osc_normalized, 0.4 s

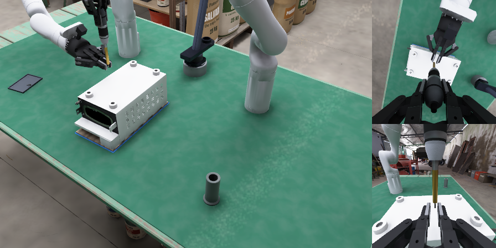R 399 -100 193, 0 99 -14, 100 0 0, 14. L 401 -74 368, 0 0 -100, -94 -34 0, 29. Camera 1078 749 826, -61 -45 -65, -60 80 1

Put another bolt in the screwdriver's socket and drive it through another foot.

[0.022, -0.312, 0.022, -0.176, -0.069, 0.025, 0.79, -0.068, 0.047, -0.015, 0.000, 0.000, 0.000, 1.00]
